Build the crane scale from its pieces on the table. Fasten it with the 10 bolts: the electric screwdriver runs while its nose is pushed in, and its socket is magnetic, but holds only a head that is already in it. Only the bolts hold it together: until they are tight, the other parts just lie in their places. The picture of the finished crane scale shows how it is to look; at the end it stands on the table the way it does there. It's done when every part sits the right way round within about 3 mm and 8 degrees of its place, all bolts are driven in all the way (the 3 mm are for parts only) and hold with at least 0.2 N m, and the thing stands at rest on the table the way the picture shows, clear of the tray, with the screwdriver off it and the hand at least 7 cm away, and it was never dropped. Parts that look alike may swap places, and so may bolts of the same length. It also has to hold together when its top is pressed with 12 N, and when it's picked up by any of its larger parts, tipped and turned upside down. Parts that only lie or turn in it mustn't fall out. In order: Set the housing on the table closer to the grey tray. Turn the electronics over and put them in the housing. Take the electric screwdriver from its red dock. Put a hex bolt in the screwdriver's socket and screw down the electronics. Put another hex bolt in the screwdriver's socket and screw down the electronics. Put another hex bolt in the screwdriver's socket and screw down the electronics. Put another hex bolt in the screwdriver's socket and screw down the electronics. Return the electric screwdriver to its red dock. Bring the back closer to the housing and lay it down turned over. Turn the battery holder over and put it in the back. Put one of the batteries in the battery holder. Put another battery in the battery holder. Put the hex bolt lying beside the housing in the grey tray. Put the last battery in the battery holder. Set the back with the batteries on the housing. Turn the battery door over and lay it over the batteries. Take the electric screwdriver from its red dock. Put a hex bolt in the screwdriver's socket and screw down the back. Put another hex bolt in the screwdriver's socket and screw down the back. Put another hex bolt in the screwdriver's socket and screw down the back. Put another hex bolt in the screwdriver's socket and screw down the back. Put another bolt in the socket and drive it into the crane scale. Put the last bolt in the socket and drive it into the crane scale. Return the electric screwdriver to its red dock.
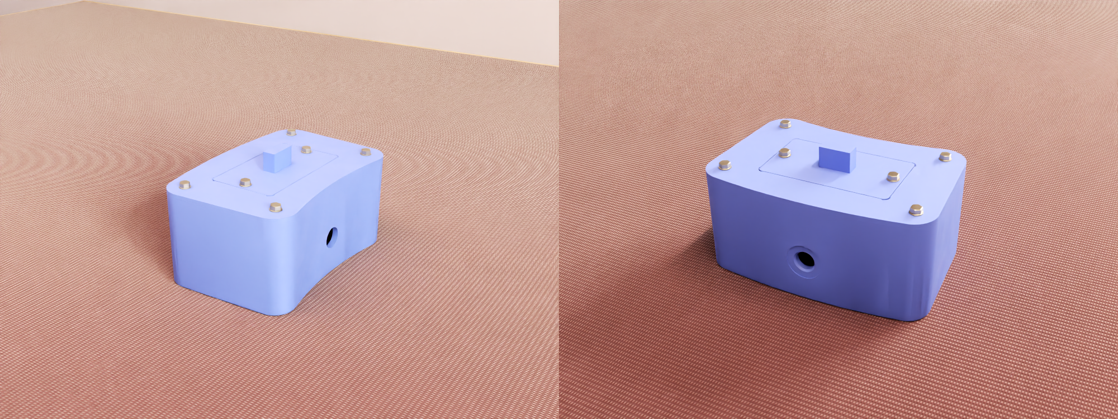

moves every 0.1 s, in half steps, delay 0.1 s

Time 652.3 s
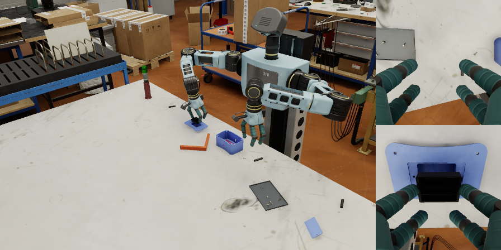C531 R499721641513598512440498580046t519470631i519532631m481522630r481478630e489659710 L551687529502600501468500595049t519532631i519467631m481468631r481532631e625649517

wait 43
R500504498
R499510494498502502500
R499516494
R501518496
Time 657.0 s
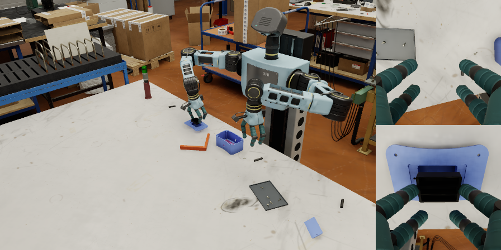C531 R499722640512599511440498580046t519470631i519532631m481522630r481478630e489659709 L551687529502600500469500595049t519532631i519467631m481468631r481532631e625649517

R502516498
hold
hold
hold
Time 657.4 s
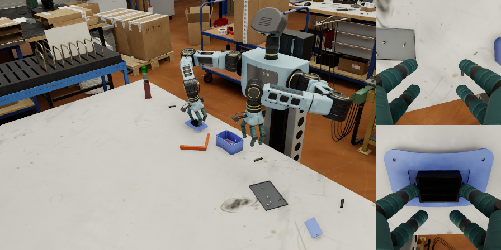C531 R499724640512599511440498580046t519470631i519532631m481522630r481478630e489660709 L551687529502600500469500595049t519532631i519467631m481468631r481532631e625649517

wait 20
R500500500
R500504500500500498500
hold
R502504500
hold
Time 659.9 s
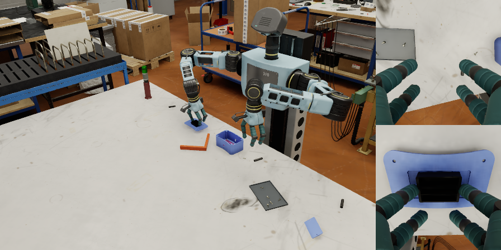C531 R499725640513599511440499580046t519470631i519532631m481522630r481478630e489660709 L551687529502600500469500595049t519532631i519467631m481468631r481532631e625649517

hold
hold
hold
hold
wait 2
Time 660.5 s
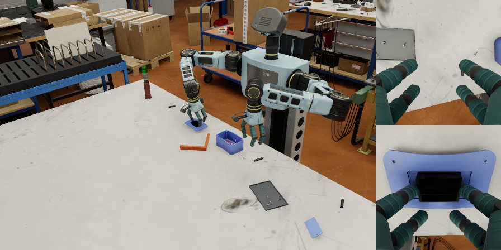C531 R499725640513599511440499580046t519470631i519532631m481522630r481478630e489660709 L551687529502600500469500595049t519532631i519467631m481468631r481532631e625649517

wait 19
R502502500
R502504500
hold
R500504500
R502498500
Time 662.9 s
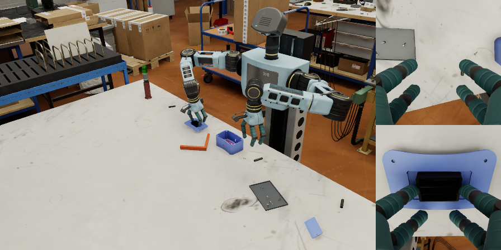C531 R499725640513599511440499580046t519470631i519532631m481522630r481478630e489660709 L551687529502600500469500595049t519532631i519467631m481468631r481532631e625649517

R502498500
hold
hold
hold
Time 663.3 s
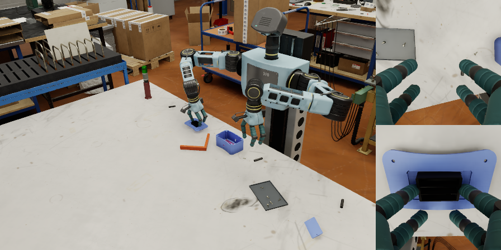C531 R499725640513599511440499580046t519470631i519532631m481522630r481478630e489660709 L551687529502600500469500595049t519532631i519467631m481468631r481532631e625649517

hold
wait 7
R502500502
R504500503
hold
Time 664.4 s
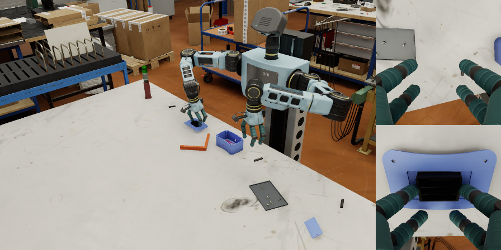C531 R499725640513599511440499580046t519470631i519532631m481522630r481478630e489660709 L551687529502600500469500595049t519532631i519467631m481468631r481532631e625649517

R504500503
R504500503503500496500
R504500503503500494500
R502500502505500493500
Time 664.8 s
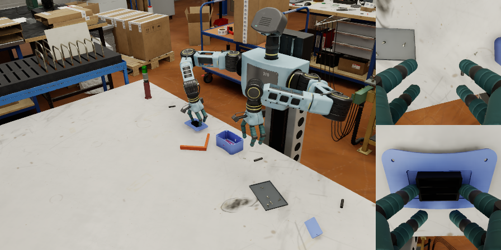C531 R499725640513598511440499580046t519470631i519532631m481522630r481478630e489660709 L551687529502600500469500595049t519532631i519467631m481468631r481532631e625649517

R500500500505500493500
R500500500505500493500
hold
hold
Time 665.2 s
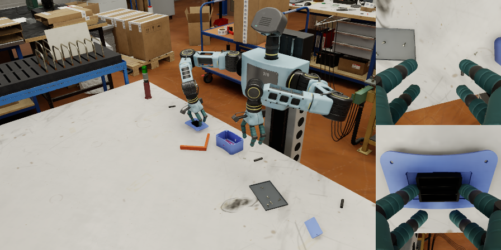C531 R499725640517597514440499580046t519470631i519532631m481522630r481478630e488660707 L551687529502600500469500595049t519532631i519467631m481468631r481532631e625649517

hold
hold
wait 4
Re504538503
hold
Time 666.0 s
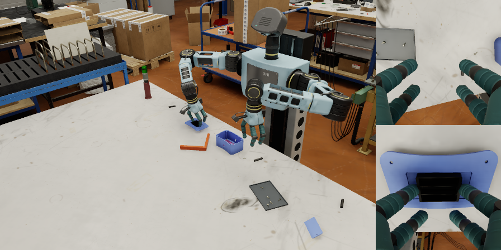C531 R499725640518597515440499580046t519470631i519532631m481522630r481478630e488660707 L551687529502600500469500595049t519532631i519467631m481468631r481532631e625649517

R502502502
hold
hold
hold
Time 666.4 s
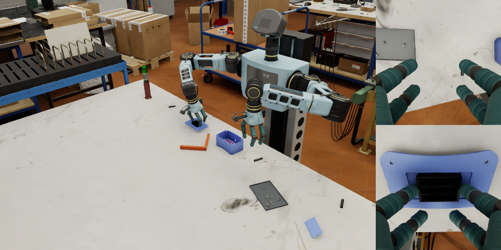C531 R499725640518597515440499580046t519470631i519532631m481522630r481478630e488665707 L551687529502600500469500595049t519532631i519467631m481468631r481532631e625650517

hold
Rt500504499i500494499
Rt500501500i500499500
Rt500498500i500502500m500502500r500498500
Rt500496500i500504500m500504500r500496500
Ri500503500
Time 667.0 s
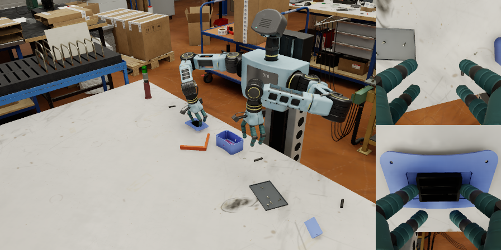C531 R499725640518597515440499580048t519469631i519533631m481522630r481478630e488665707 L551687529502600500469500595049t519532631i519467631m481468631r481532631e625650517

hold
hold
Ri500503500
R502498500t500497500i500504500
R502486500
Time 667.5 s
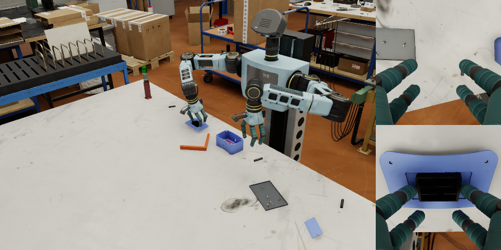C531 R499726640518597515440499580050t519467631i519534631m481526630r481474630e488665707 L551687529502600500469500595049t519532631i519467631m481468631r481532631e625650517

R500472498i500505500
R497456495m500501500r500499500
R493446493t500502501i500497501m500505501r500494501
R491444494t500502500i500495500m500506501
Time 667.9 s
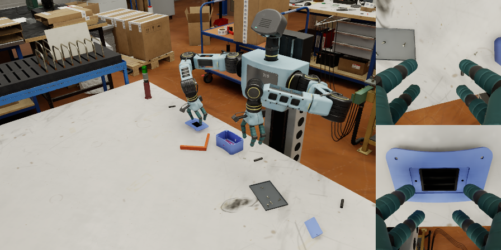C531 R499721640518597515440499580057t519465631i519538631m481526630r481474630e488664707 L551687529502600500469500595049t519532631i519467631m481468631r481532631e625650517

R491450496t500502500r500495501
R494466499
Rr500498500
R500494500
